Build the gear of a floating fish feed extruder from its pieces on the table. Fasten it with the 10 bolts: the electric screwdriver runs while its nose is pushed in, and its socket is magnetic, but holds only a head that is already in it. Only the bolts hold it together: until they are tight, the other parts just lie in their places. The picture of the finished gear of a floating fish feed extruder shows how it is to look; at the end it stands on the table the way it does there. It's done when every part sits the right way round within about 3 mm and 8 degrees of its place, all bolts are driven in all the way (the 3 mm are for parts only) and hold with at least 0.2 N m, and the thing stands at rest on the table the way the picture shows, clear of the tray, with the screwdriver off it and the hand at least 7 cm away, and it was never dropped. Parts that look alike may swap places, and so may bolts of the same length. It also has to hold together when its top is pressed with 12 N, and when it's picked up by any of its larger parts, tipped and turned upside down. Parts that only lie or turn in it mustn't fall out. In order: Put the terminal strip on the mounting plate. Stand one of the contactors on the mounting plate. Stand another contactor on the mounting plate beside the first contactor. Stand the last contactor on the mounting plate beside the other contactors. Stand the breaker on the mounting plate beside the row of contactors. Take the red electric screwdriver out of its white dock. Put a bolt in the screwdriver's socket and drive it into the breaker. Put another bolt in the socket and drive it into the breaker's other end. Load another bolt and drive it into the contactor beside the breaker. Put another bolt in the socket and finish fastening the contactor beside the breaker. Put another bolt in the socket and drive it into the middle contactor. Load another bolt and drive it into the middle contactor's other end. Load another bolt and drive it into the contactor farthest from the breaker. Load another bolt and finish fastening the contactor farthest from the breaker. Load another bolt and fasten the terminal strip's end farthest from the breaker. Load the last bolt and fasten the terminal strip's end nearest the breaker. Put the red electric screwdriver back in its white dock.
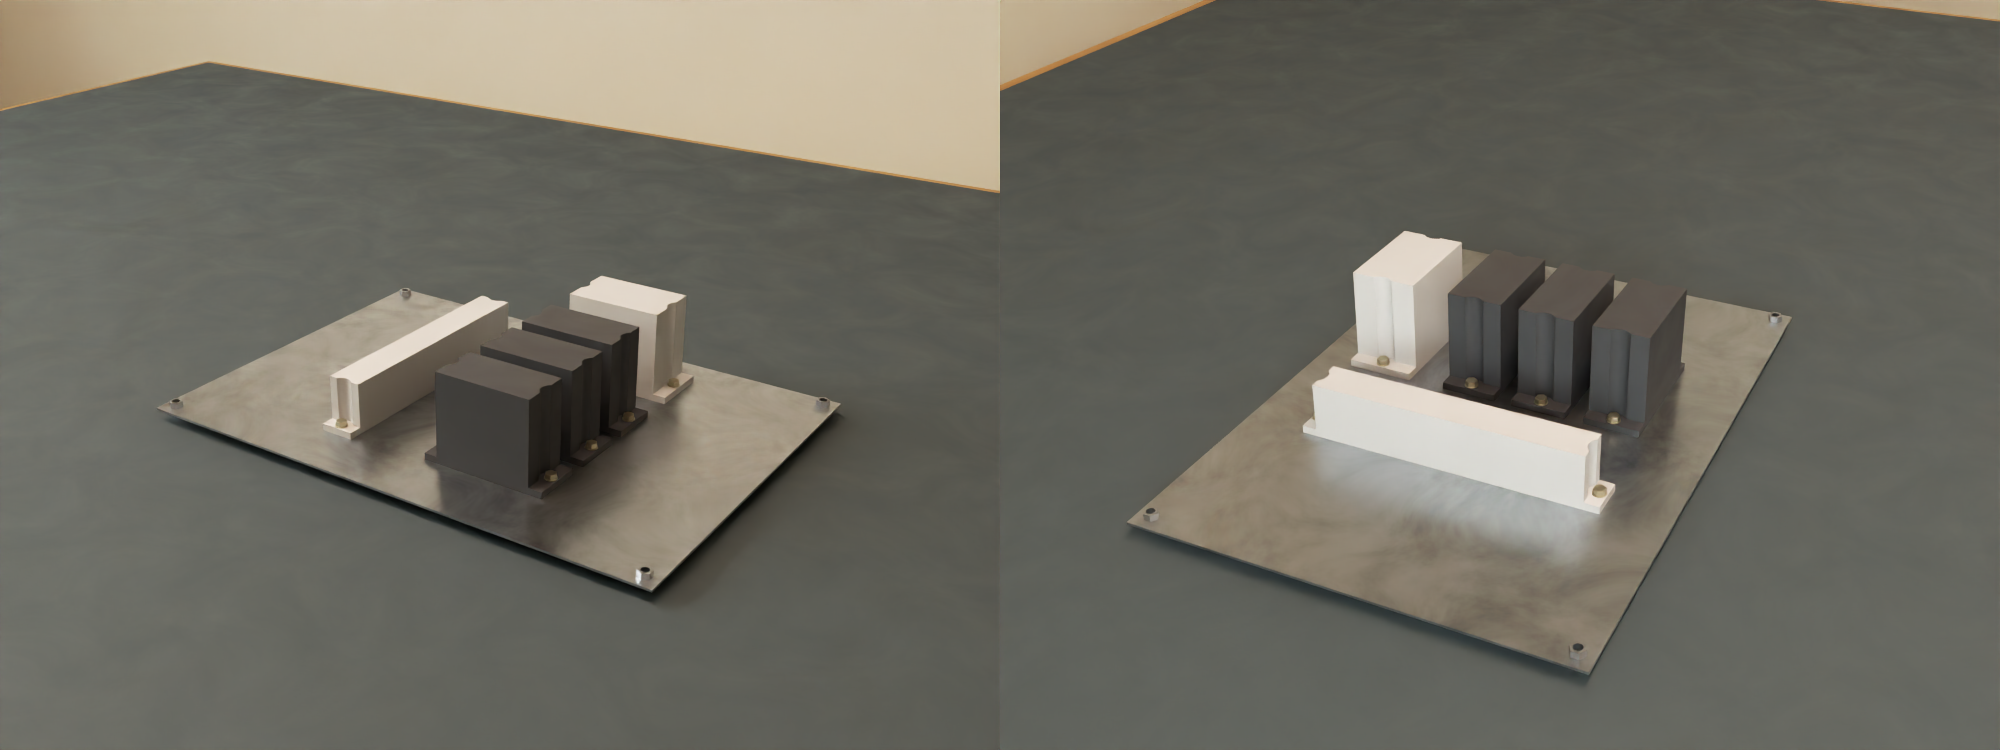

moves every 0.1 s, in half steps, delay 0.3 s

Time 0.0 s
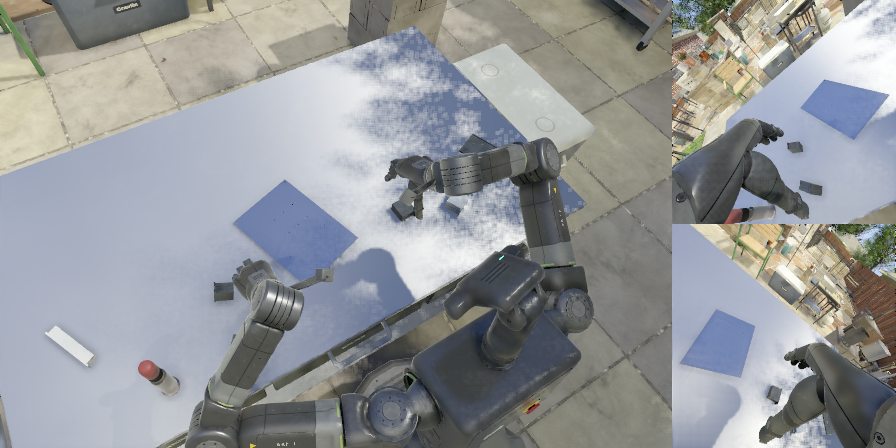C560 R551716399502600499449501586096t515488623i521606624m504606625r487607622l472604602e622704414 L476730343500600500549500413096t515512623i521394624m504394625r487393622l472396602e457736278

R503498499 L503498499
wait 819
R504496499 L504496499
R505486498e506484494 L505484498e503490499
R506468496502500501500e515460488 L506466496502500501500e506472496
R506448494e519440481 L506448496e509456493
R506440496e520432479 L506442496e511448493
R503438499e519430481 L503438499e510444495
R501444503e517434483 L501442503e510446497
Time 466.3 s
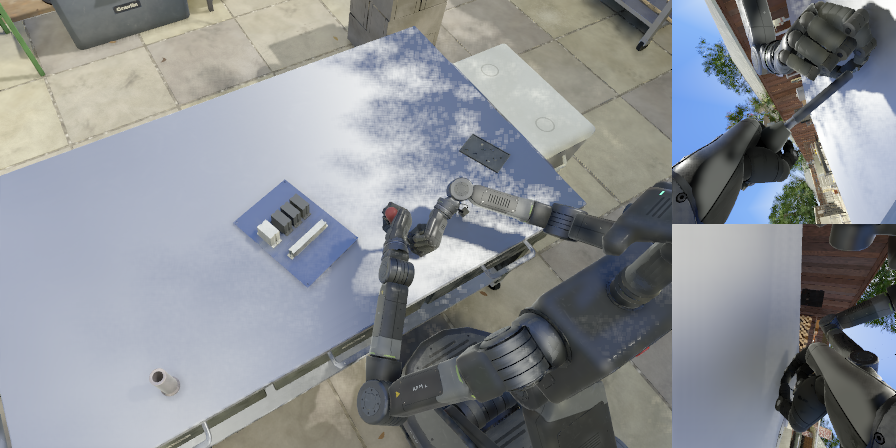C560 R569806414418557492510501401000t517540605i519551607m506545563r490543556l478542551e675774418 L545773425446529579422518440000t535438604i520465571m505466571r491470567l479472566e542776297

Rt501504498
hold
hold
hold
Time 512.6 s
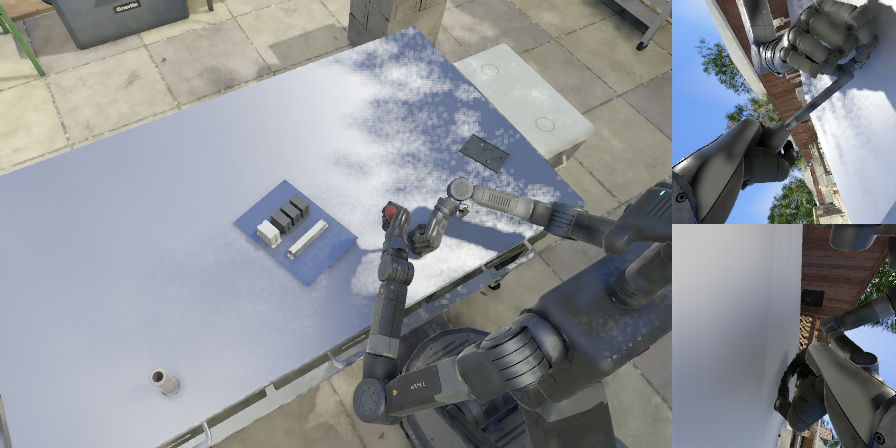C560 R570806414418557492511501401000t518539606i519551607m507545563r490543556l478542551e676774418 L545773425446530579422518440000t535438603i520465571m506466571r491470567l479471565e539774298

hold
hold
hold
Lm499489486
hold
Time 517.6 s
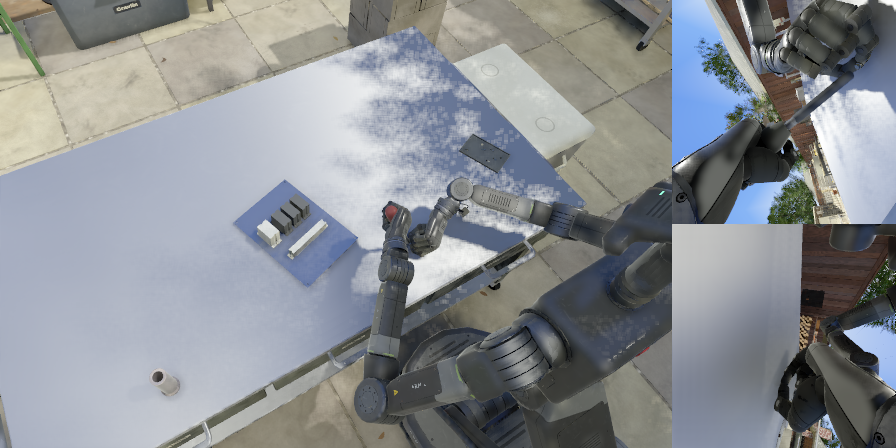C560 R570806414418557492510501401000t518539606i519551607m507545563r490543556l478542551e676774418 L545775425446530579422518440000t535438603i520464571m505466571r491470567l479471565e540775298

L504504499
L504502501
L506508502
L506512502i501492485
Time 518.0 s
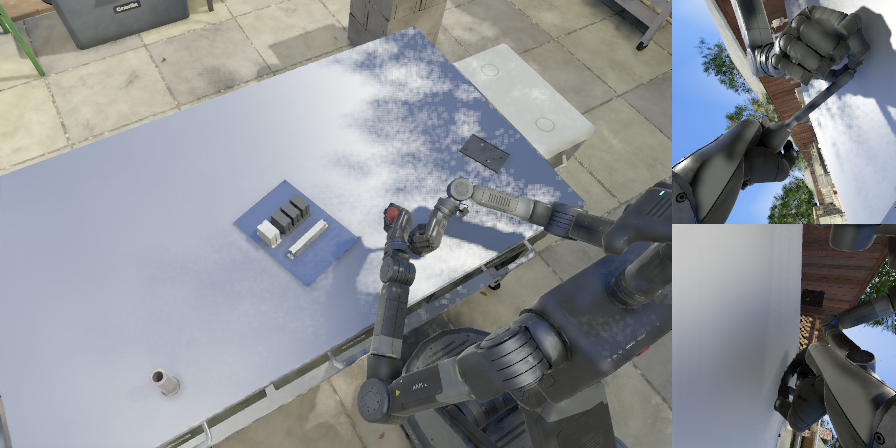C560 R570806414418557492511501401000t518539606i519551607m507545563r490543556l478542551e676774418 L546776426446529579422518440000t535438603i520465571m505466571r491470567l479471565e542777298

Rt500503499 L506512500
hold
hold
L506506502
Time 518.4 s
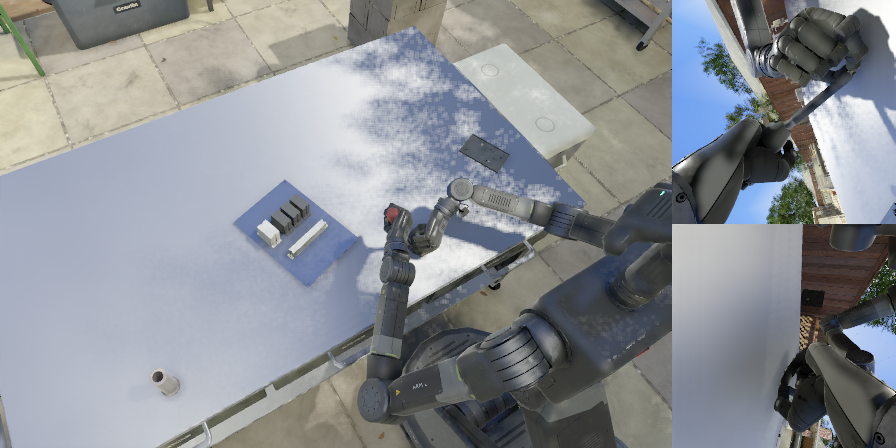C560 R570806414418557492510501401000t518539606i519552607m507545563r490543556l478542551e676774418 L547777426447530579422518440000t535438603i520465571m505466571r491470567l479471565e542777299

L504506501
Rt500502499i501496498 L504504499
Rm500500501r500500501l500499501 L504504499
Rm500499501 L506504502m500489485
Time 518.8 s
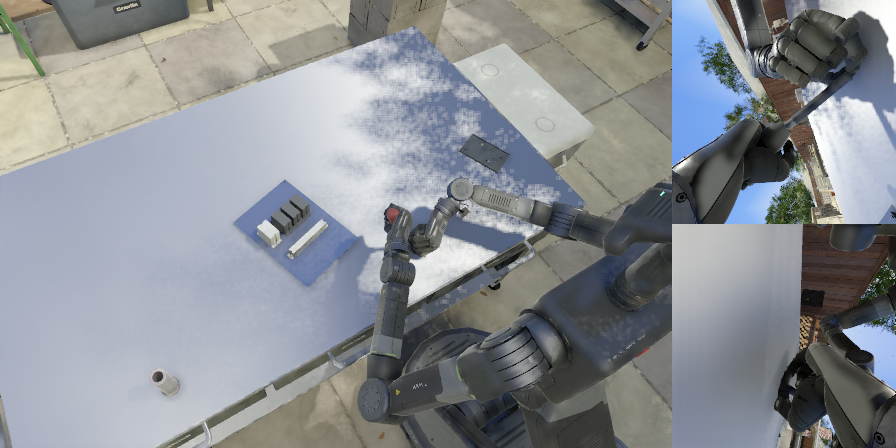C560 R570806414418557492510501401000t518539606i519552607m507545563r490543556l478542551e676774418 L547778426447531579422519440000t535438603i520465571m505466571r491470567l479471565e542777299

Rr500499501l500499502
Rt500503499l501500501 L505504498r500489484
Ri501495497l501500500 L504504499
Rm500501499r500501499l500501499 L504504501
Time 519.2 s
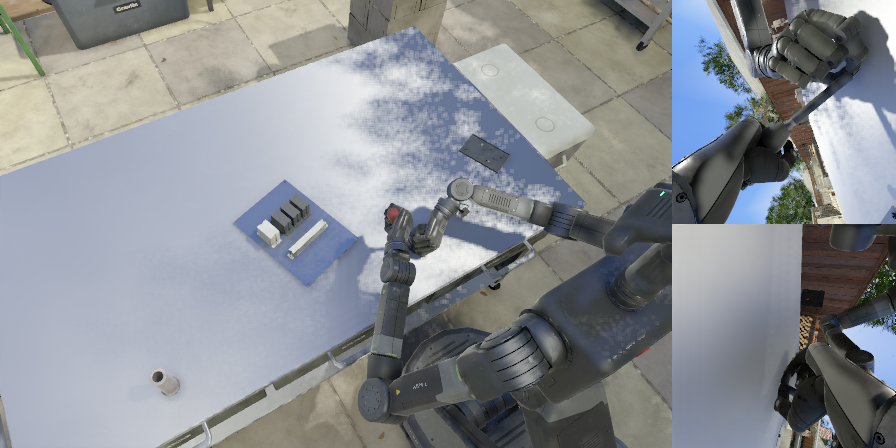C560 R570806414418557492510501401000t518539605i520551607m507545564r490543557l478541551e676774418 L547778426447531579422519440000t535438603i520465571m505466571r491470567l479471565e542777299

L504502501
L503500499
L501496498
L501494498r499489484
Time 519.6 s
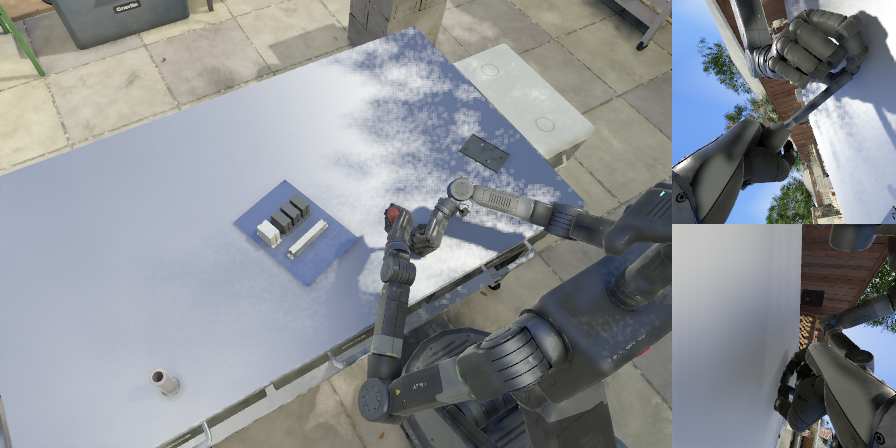C560 R570806414418557492510501401000t518539605i520551607m507545564r490543557l478542551e676774418 L547778426447531579422519440000t535438603i520465571m506466571r492470567l479471565e542777299

L501492498
Rm500500499 L499488497
L497484497
L496482499
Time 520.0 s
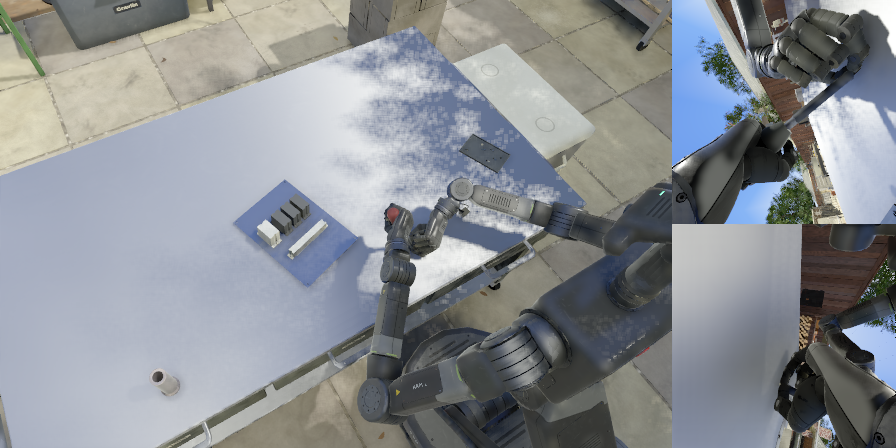C560 R570806414418557492510501401000t518539606i520551607m507545563r490543556l478542551e676774418 L547777426447530579422518440000t535438603i520465571m506466571r492470567l479471565e542777299

L496480499m500489486
L494480498
Rt501504498i500497499 L494478498r498490484
L492476499
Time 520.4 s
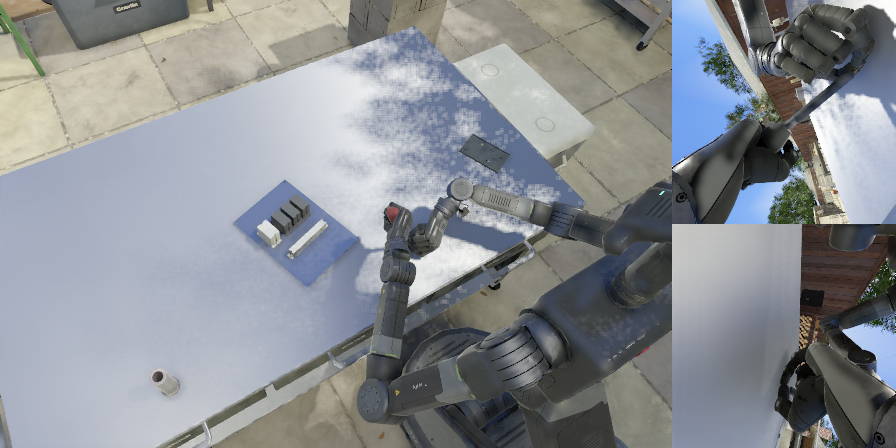C560 R570806414418557492510501401000t517539606i520551607m507545562r490543556l478542551e676774418 L546775425446529579422518440000t535438603i520465571m506466571r491470567l479471565e542777298

L496480501
L498490499
hold
L503498499
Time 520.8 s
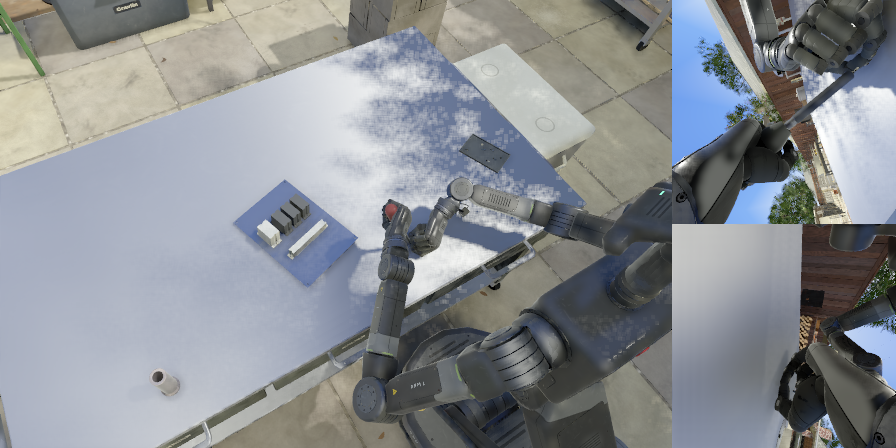C560 R570806414418557492510501401000t518540605i520550606m507545562r490543556l478542551e676774418 L544771425446529579422518440000t535438603i520465571m506466571r491470567l479471565e539774299

hold
hold
Lr499489485
hold
hold
hold
hold
hold
hold
hold
hold
hold
hold
Lm499489486
hold
hold
Lr500489484
hold
Lm500489486
hold
hold
hold
Lr499489484l498488482
hold
hold
hold
hold
hold
Lr498490485
hold
hold
Ll499488482
hold
Lm500489486
hold
hold
Lr499489484
hold
hold
hold
hold
hold
hold
Li502492486
hold
Lr499489485
Li501492486
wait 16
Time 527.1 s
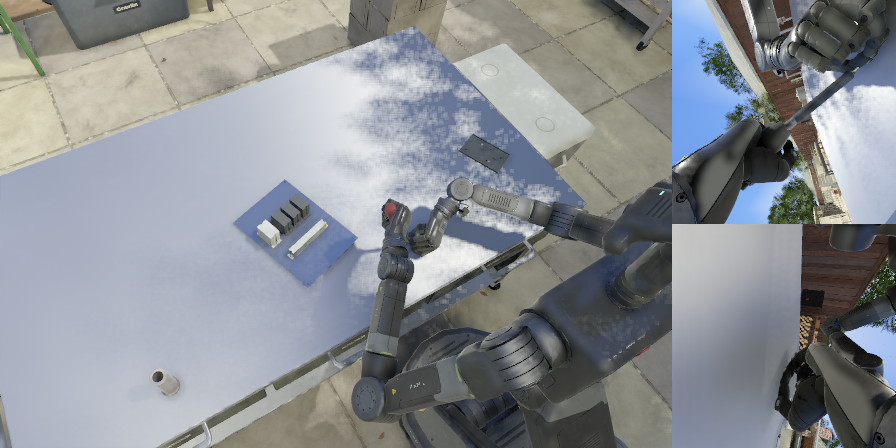C560 R570806414418557492510501401000t518540605i520550606m507545562r490543556l478542551e676774418 L544771425446530579422518440000t535438603i520464571m506466571r492470567l479471565e538774299

hold
hold
hold
Lr500489484
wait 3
Rm500500501 L498488499
R504498499t501502499i499500500m500499504r500498502l500499501 L488468498r499490484
R515490501t500498500i499506501m499500507r500496505l501498505 L472450495497496501500
R532472507498504499500t500493501i498511501m499499509r500498508 L448444492496486505500
R545450518494512498500t500497501i499506501m500500504r500499507 L427450491495476509500
R548428534486524497500t500495501i499506501m500500502r500501504l500500502e565488521 L410462490493468514500
R547418546478536497500m500500502r500500502l500500502 L401472491492462516500r499490484
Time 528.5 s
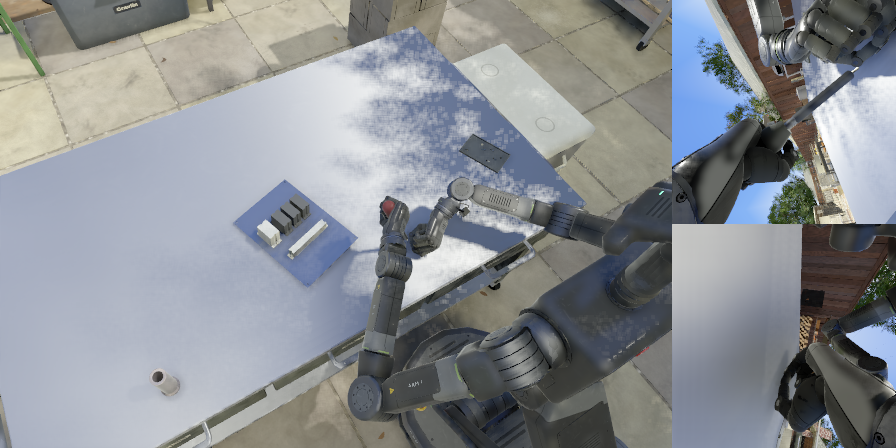C560 R570806414418557492510501401000t518539605i519552607m507544566r490541559l478541553e676774419 L541766425446530579422518440000t535438603i520464571m506466571r491470567l479471565e535771299

R550422558472546495500m500500502 L395476491493458519500
R552438563470550494500m500500502l500500502 L393476490493456519500e515520535
R553456567470552494500 L393476490492456518500
R555474568470552494500m500499501 L393476492492456516500r498490484
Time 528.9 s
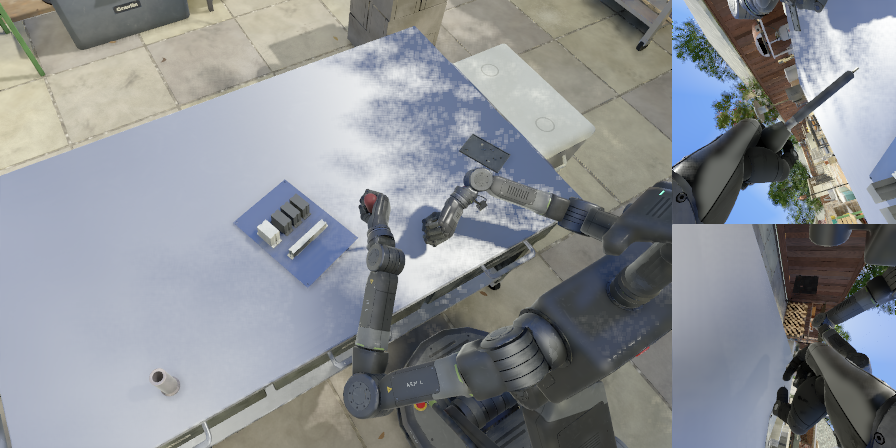C560 R579794421419558500495493400004t518533606i518561608m506544572r490540565l478540557e688772422 L524758423429527565434509425000t535438603i520464571m506466571r491470567l479471565e534769301

R555488568470554494500l501499501 L393476492492456518500
R555494568468554493500 L391476491492456518500
R555496568468554493500e564486493 L391476490492456518500
R553496567470552494500 L397484492494460517500
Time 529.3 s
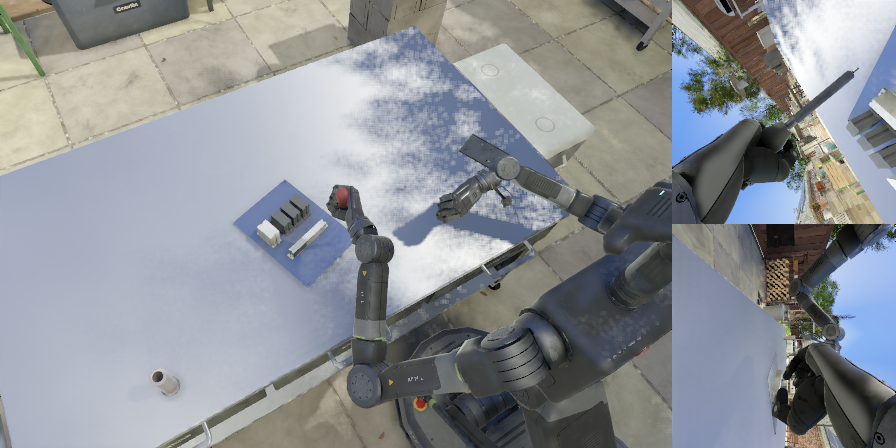C560 R589785434425564515461475411005t518533606i518562608m506544574r490540566l478540559e703771422 L501754420411519541458498409000t535438603i520464571m506466571r491470567l479471565e536771308

R551496567471554492500 L406504495495464515500
R551496567471554492500 L424528499494472511500r499489485
R552496569471554492500 L454552505
R552496569470554494500 L481562506499496502500
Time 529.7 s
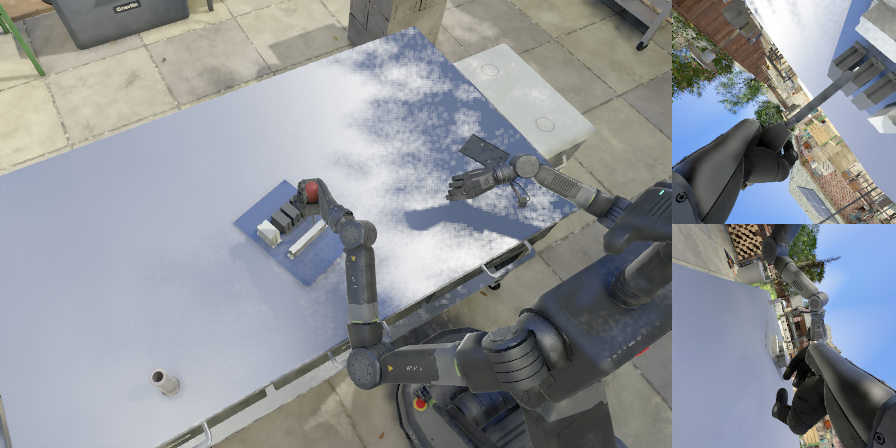C560 R601785448436572526432461438005t518532607i518562608m506543574r490540566l479539560e715769420 L479750418401509512487491401000t535438603i520464571m505466571r491470567l479471565e536771319

R552494569470554494500 L494560506
R552494569470554494500 L499544504
R550496568471554492500 L499520502
R551498571469554491500
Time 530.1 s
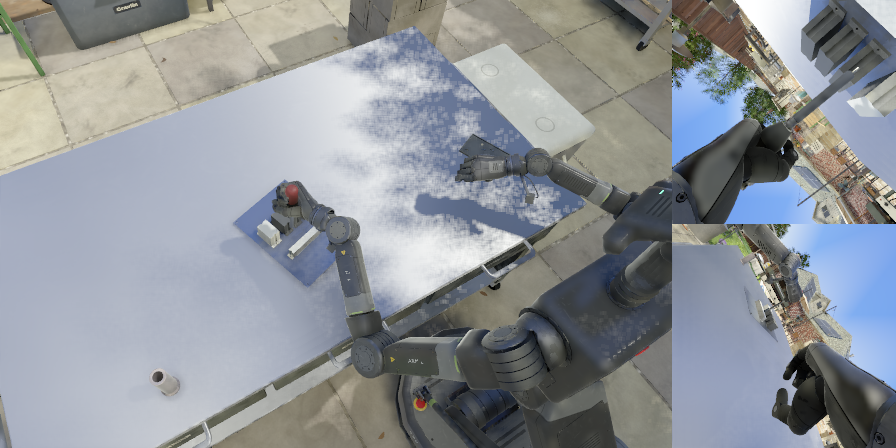C560 R611785462451581531413457476005t518532607i518562608m506543574r490540566l479539560e724764420 L468758418400504499500488401000t535438603i520464571m505466571r491470567l479471565e539773324

R550498570469554491500 Li501492486
R551496573471554492500
R551494573471554492500
R553498574469554491500
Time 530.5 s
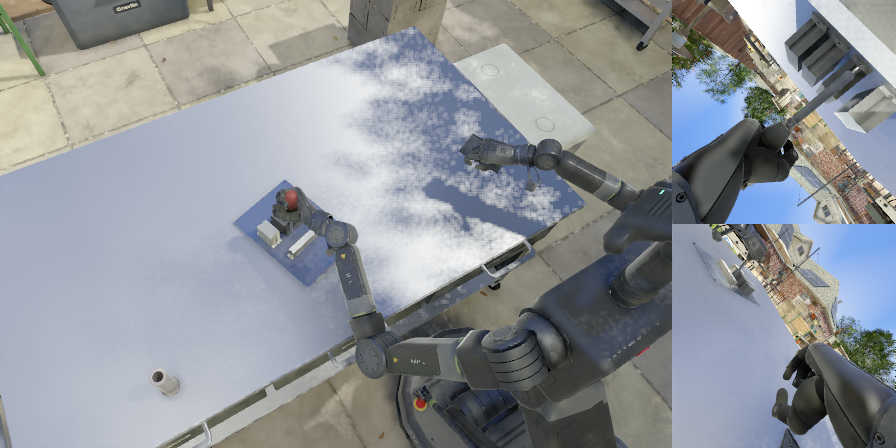C560 R622785476466590529410460517005t518532607i518562608m506543574r490540566l479539560e727762421 L468764418400504500500488401000t535438603i520464571m505466571r491470567l479471565e541774324

R551504571469554491500 Ll499488483
R550516570471554492500
R551532571473552493500 Lr499489485
R547546565475548493500
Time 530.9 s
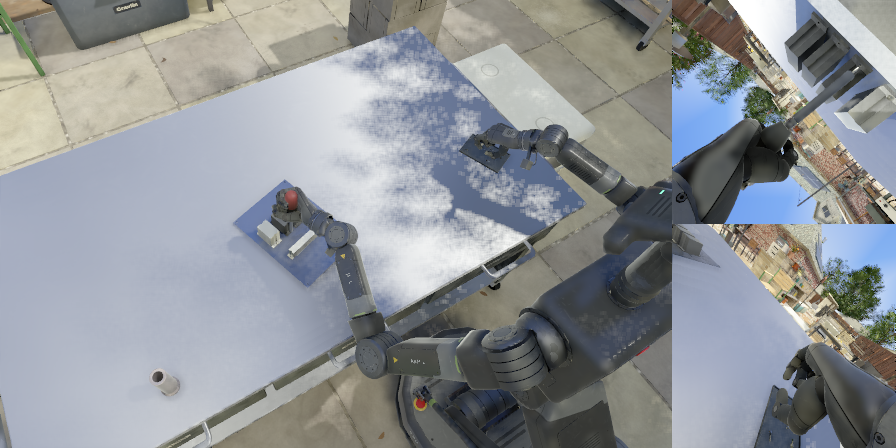C560 R633785490480596519422473556005t518532607i518562608m506543574r490540566l479539560e723761423 L468764418400504500500488401000t535438603i520464571m505466571r491470567l479471565e541774324

R541550552479538493500
R528540535487526495500
R515520518494514498500
hold
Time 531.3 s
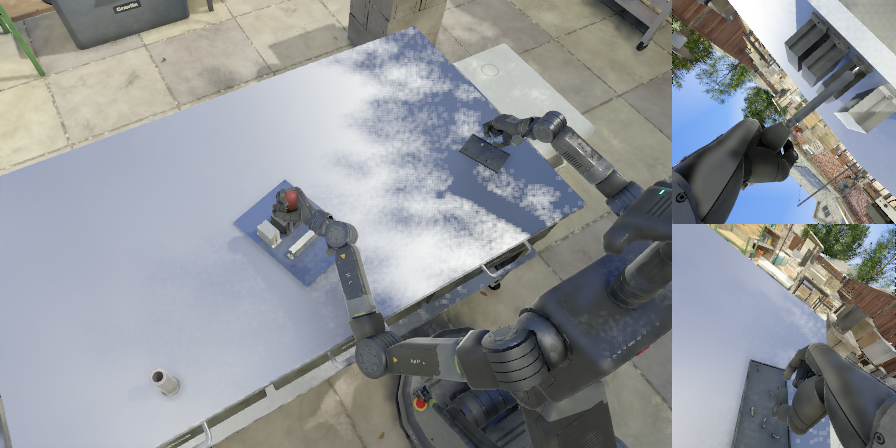C560 R643791504489599505446490584005t518532607i518562608m506543574r490540566l479539560e716761427 L468764418400504500500488401000t535438603i520464571m505466571r491470567l479471565e541774324

R501498498
hold
hold
hold
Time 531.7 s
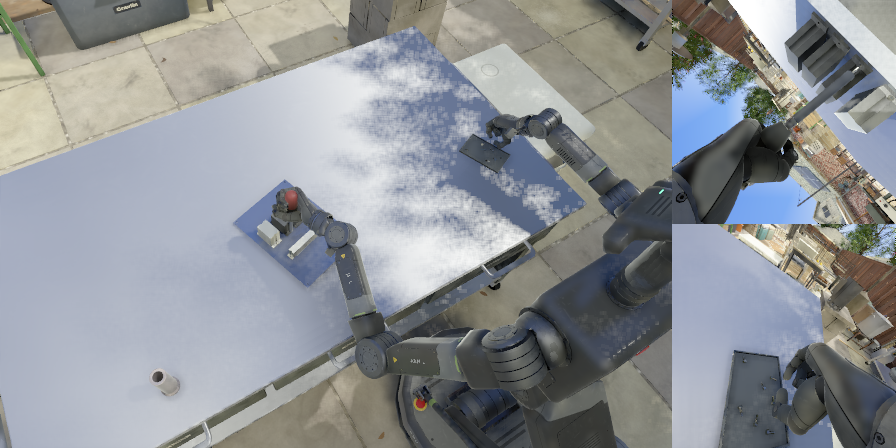C560 R647797509491600499457497590005t518532607i518562608m506543574r490540566l479539560e713761428 L468764418400504500500488401000t535438603i520464571m505466571r491470567l479471565e541774324

hold
hold
hold
hold
hold
hold
hold
hold
hold
hold
hold
hold
Ll498488483
hold
hold
Li501492485
hold
hold
hold
hold
Ll499488482
hold
hold
hold
hold
hold
hold
hold
hold
hold
hold
hold
hold
hold
hold
hold
hold
hold
hold
hold
Li501492486
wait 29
Li502492486
hold
hold
hold
hold
hold
hold
hold
hold
hold
Li501492485r499489486
hold
hold
hold
hold
hold
L501498498
L500500500502500501500
L497504501r499489485
L497506501502500501500
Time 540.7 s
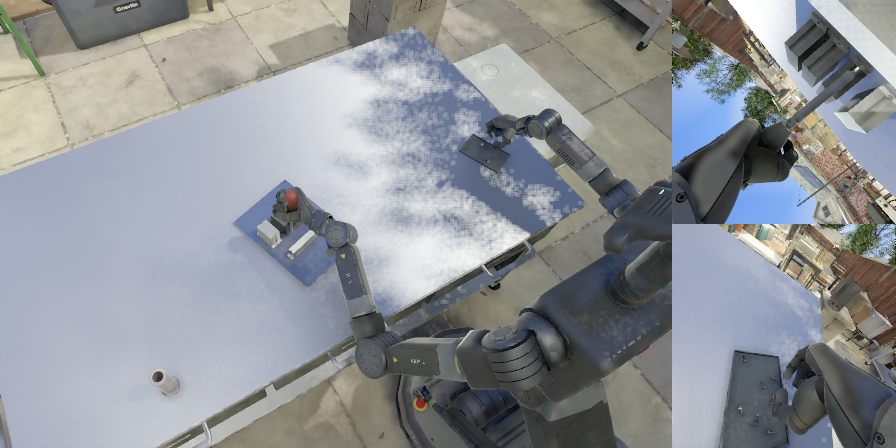C560 R647797509491600500457496590005t518532607i518562608m506543574r490540566l479539560e713761428 L468764418400504500500488401000t535438603i520464571m505466571r491470567l479471565e541774324

L497504501502500501500
L498502499
L498502499
hold
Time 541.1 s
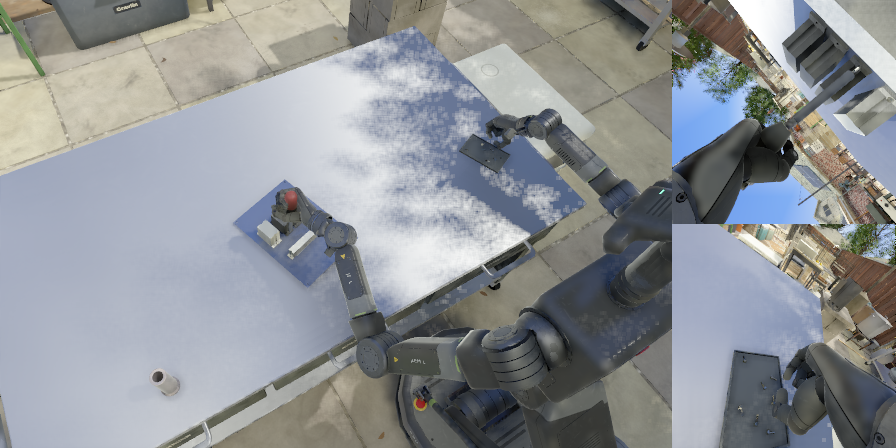C560 R647797509491600500457496590005t518532607i518562608m506543574r490540566l479539560e713761428 L467765419400503500500489401000t535438603i520464571m505466571r491470567l479471565e542775325

L501500498
L503500497501500498500
L503500499
L502500501
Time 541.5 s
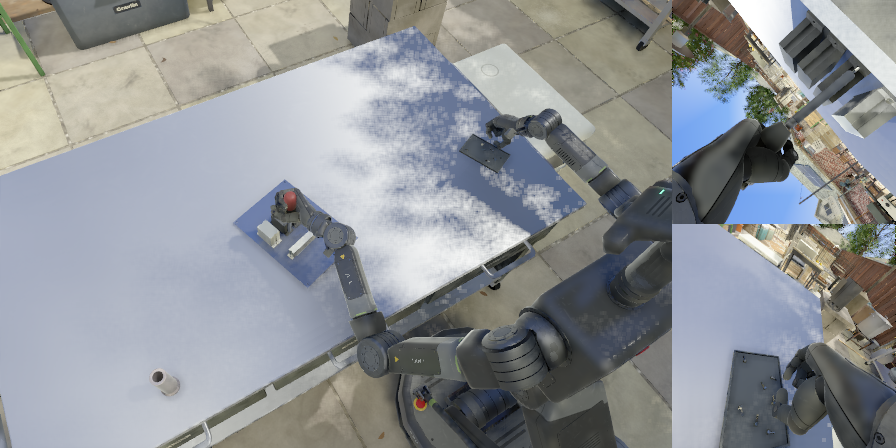C560 R647797509491600500457496590005t518532607i518562608m506543574r490540566l479539560e713761428 L467766419400502500500489401000t535438603i520464571m505466571r491470567l479471565e542775325

Lr499490485
L498496499i501492486
hold
L499496496
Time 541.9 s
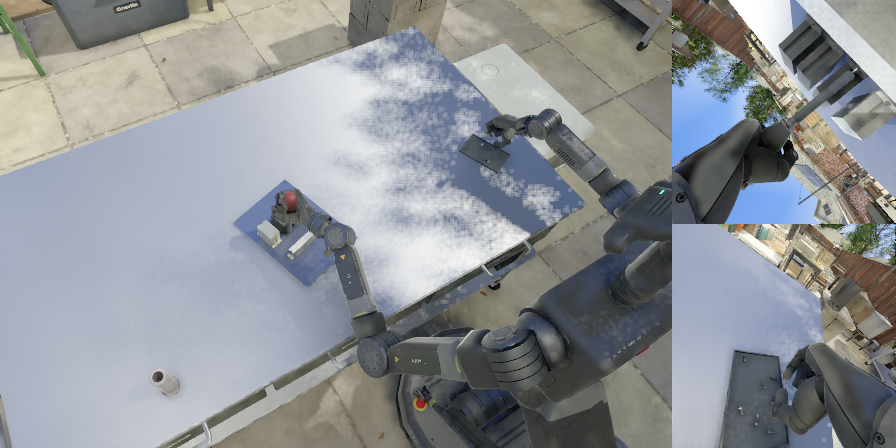C560 R647797509491600500457497590005t518532607i518562608m506543574r490540566l479539560e713761428 L467767419400503500500490401000t535438603i520464571m505466571r491470567l479471565e542775325

hold
L504496495
L505496498r499490484
L504496499
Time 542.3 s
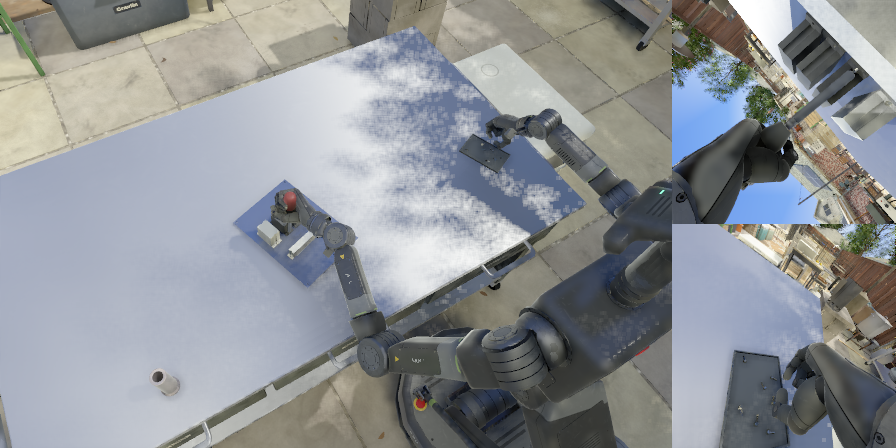C560 R647797509491600500457496590005t518532607i518562608m506543574r490540566l479539560e713761428 L467767419400503500500489401000t535438603i520464571m505466571r491470567l479471565e542775325

L501498503
L499498504
L497496501
L497496497
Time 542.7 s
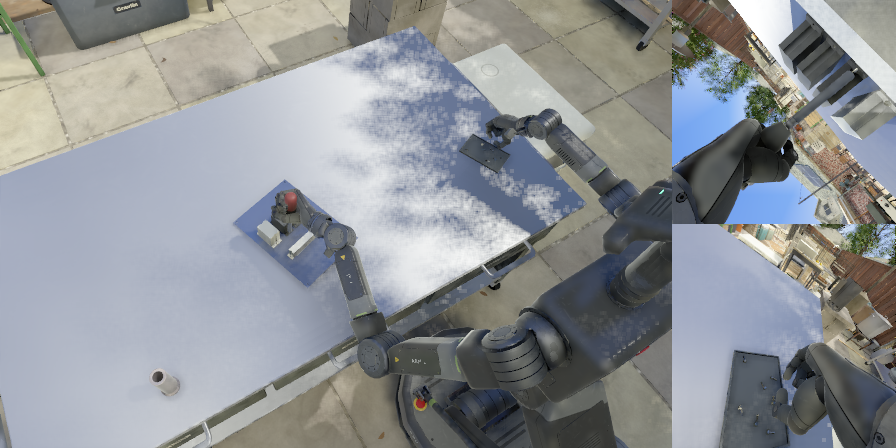C560 R647797509491600500457496590005t518532607i518562608m506543574r490540566l479539560e713761428 L467767419400502500500490401000t535438603i520464571m505466571r491470567l479471565e543776325

L496496492
L499498491
L502498494
L504498499
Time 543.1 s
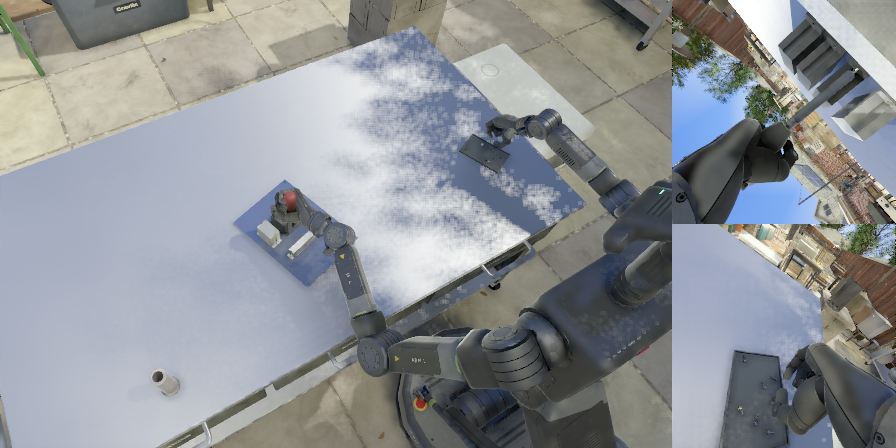C560 R647797509491600500457496590005t518532607i518562608m506543574r490540566l479539560e713761428 L467767419400503500500489401000t535438603i520464571m505466570r491470567l479471565e542775325

hold
hold
hold
hold
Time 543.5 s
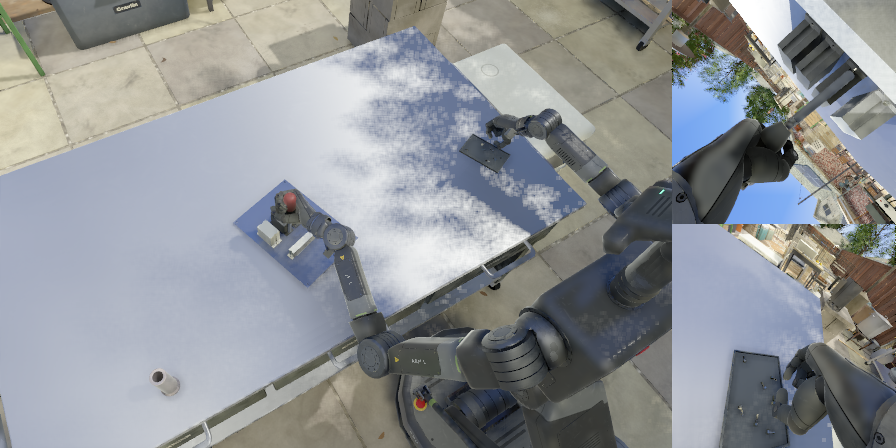C560 R647797509491600500457496590005t518532607i518562608m506543574r490540566l479539560e713761428 L467767419400503500500490401000t535438603i520464571m505466570r491470567l479471565e542776325

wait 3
L503500499
L500504500
L500510500
L499510497
L499512497
hold
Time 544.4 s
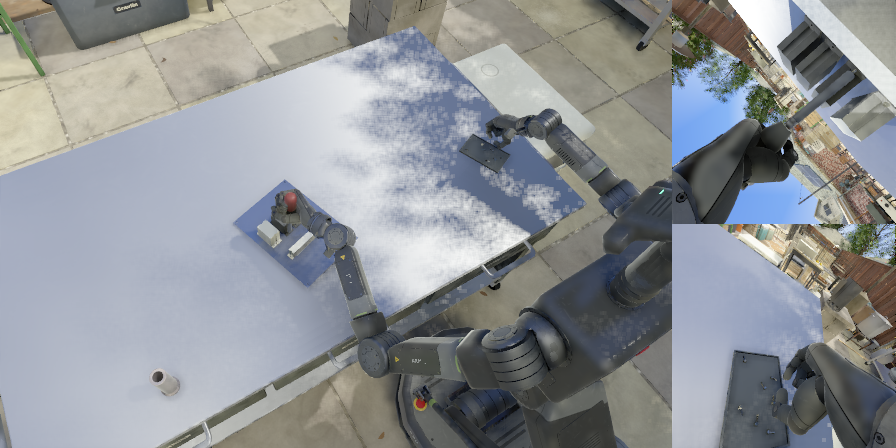C560 R647797509491600500457496590005t518532607i518562608m506543574r490540566l479539560e713761428 L467768419400502500500490401000t535438603i520464571m505466570r491470567l479471565e543776325

L498510499r499489486
Li501492485
hold
L499510497
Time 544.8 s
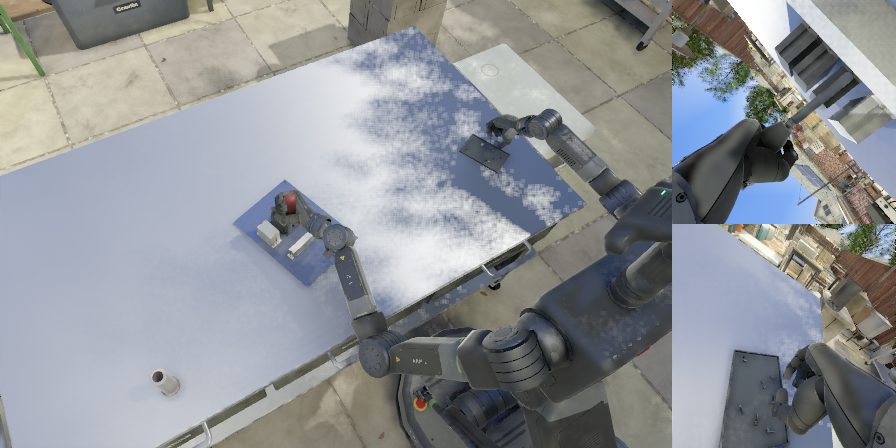C560 R647797509491600500457496590005t518532607i518562608m506543574r490540566l479539560e713761428 L467769419400503500500490401000t535438603i520464571m505466571r491471566l479471565e543776325

hold
hold
Lr499488487
Lr499488488
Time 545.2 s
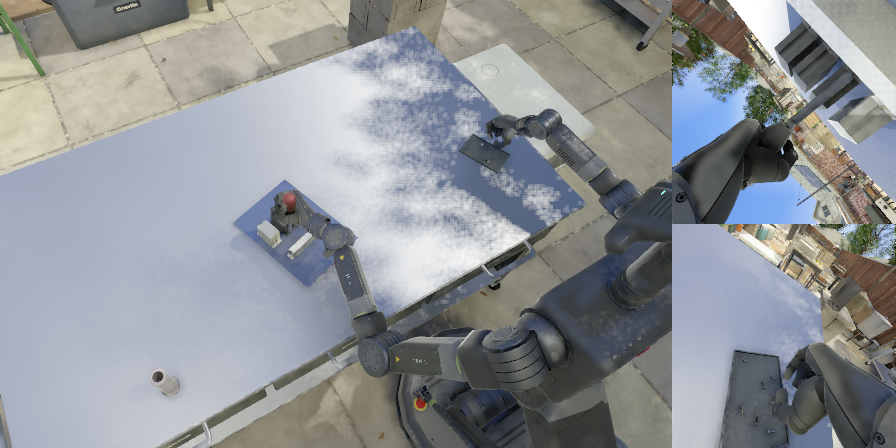C560 R647797509491600500457496590005t518532607i518562608m506543574r490540566l479539560e713761428 L466769419400504500500490401000t535438603i519464571m505466571r491471565l479471565e543776325

hold
L501510498
hold
hold
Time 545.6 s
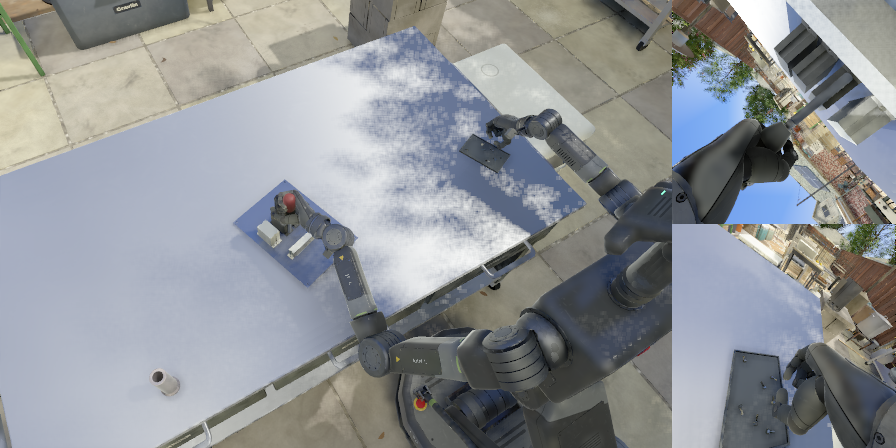C560 R647797509491600500457496590005t518532607i518562608m506543574r490540566l479539560e713761428 L466769419400504500500490401000t535438603i519464571m505465571r491471565l479471565e543776325

Lr498488489
Li502492485
L501510496
Lm500490485
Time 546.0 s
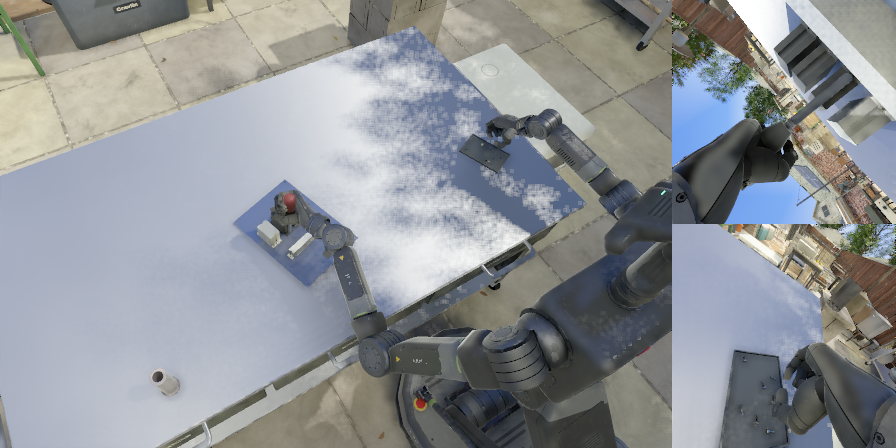C560 R647797509491600500457496590005t518532607i518562608m506543574r490540566l479539560e713761428 L466769419400504500500490401000t535438603i519464571m505465571r491471565l479471565e543776325

hold
L501510498
hold
Lr499488489
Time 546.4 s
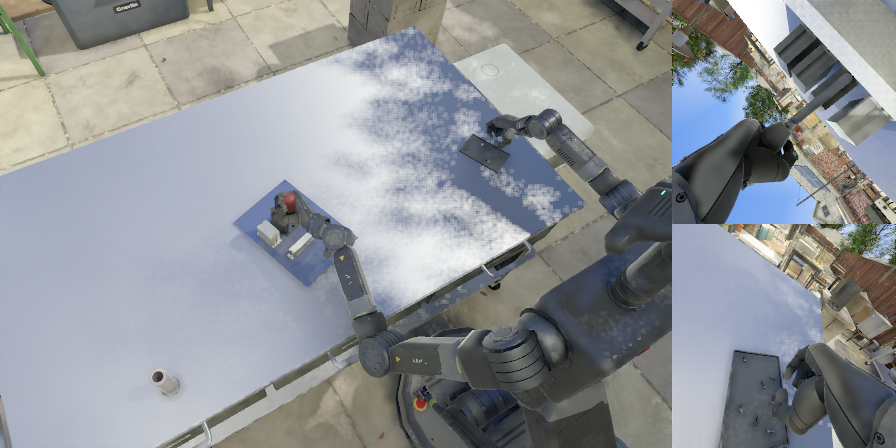C560 R647797509491600500457496590005t518532607i518562608m506543574r490540566l479539560e713761428 L466769419400504500500490401000t535438603i520464571m505465571r491471566l479471565e543776325

L501510498
hold
hold
hold
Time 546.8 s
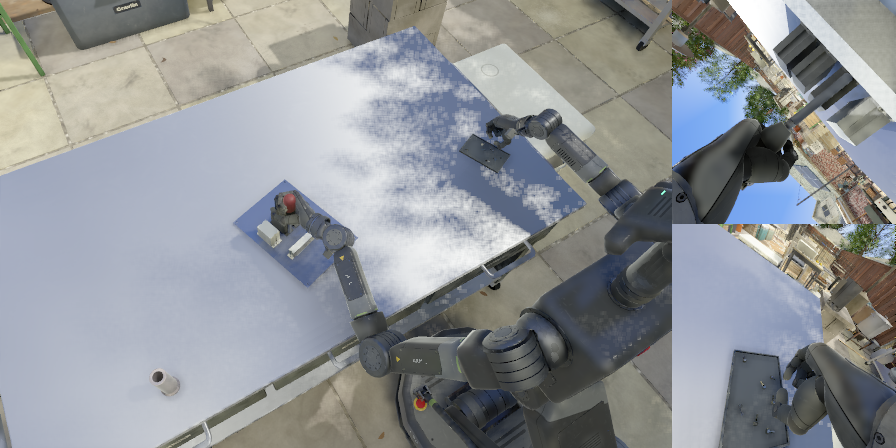C560 R647797509491600500457496590005t518532607i518562608m506543574r490540566l479539560e713761428 L466770419400504500500490401000t535438603i520464571m505465571r491471566l479471565e543776325

L501510498
hold
Lr499488490
hold
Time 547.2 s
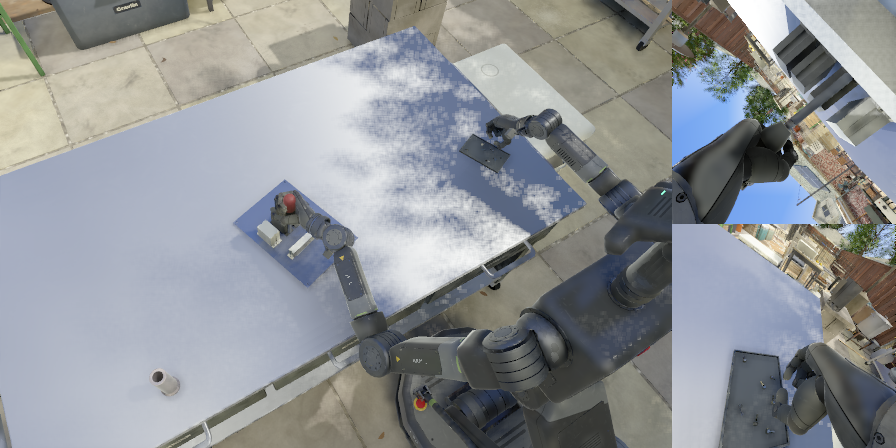C560 R647797509491600500457496590005t518532607i518562608m506543574r490540566l479539560e713761428 L466770419400504500500490401000t535438603i520464571m505465571r491471566l479471565e543776325

L501510498
hold
hold
L501510496
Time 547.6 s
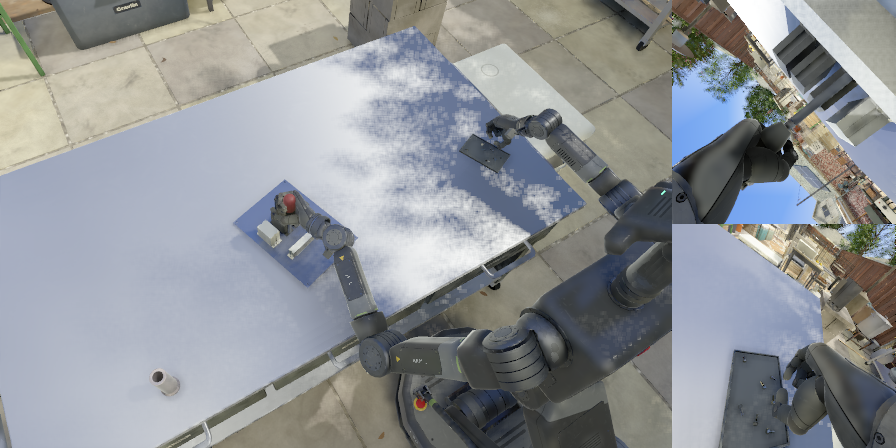C560 R647797509491600500457496590005t518532607i518562608m506543574r490540566l479539560e713761428 L466770419400504500500490401000t535438603i520464571m505465571r491470566l479471565e543776325

hold
Lm501490484
L501510498r498488489
hold
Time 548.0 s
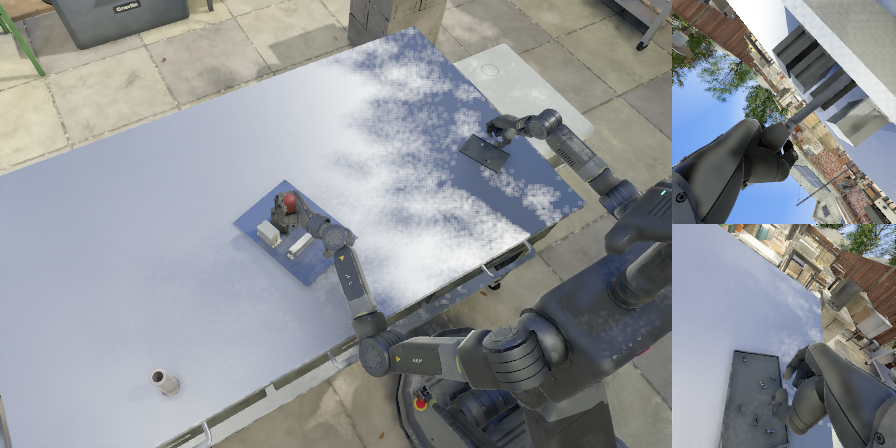C560 R647797509491600500457496590005t518532607i518562608m506543574r490540566l479539560e713761428 L466770419400504500500490401000t535438603i520464571m505465571r491470566l479471565e543776325

hold
L501510498
hold
hold
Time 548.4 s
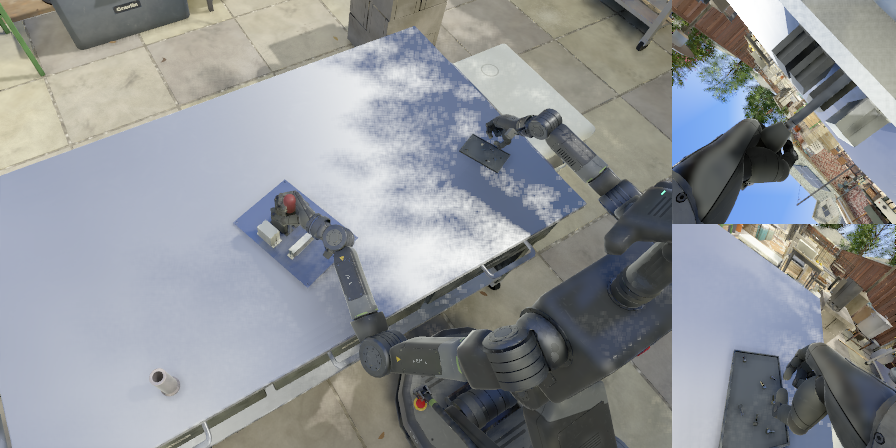C560 R647797509491600500457496590005t518532607i518562608m506543574r490540566l479539560e713761428 L466770419400504500500490401000t535438603i520464571m506465571r491470566l479471565e543776325

Lr499488490
Lm500490485
Li501493484
Le525516509
